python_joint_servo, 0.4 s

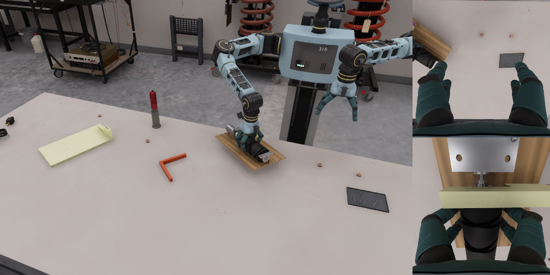R joints 95 40 -115 91 94 -69 -92, 509 -195 87, 0 1 -100, -78 63 1, 54, tips 18 -35 130, 19 36 131, -19 36 131, -19 -37 131. L joints 123 30 -111 86 118 -89 -39, 505 127 320, 0 0 -100, 0 100 0, 112, tips 19 66 131, 19 -66 131, -19 -66 131, -19 66 131. Torso joints 680. Base. Camera 1611 10 929, -76 -28 -59, -35 94 0
right.servo_j([1.662, 0.696, -1.999, 1.580, 1.647, -1.197, -1.603])
right.gripper.move(0.054)
right.move_thumb(0.018, -0.035, 0.130)
right.move_index(0.019, 0.036, 0.131)
right.move_middle(-0.019, 0.036, 0.131)
right.move_ring(-0.019, -0.037, 0.131)
left.servo_j([2.145, 0.516, -1.942, 1.501, 2.062, -1.545, -0.685])
left.gripper.move(0.112)
left.move_thumb(0.019, 0.066, 0.131)
left.move_index(0.019, -0.066, 0.131)
left.move_middle(-0.019, -0.066, 0.131)
left.move_ring(-0.019, 0.066, 0.131)
torso.move(0.680)
base.move(0.000, 0.000, 0.000)

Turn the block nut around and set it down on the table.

right.servo_j([1.686, 0.721, -2.001, 1.665, 1.643, -1.211, -2.009])
right.gripper.move(0.040)
right.move_thumb(0.018, -0.014, 0.126)
right.move_index(0.019, 0.001, 0.120)
right.move_middle(-0.019, 0.000, 0.120)
right.move_ring(-0.019, 0.000, 0.120)
left.servo_j([2.151, 0.518, -1.940, 1.503, 2.064, -1.551, -0.685])
torso.move(0.677)
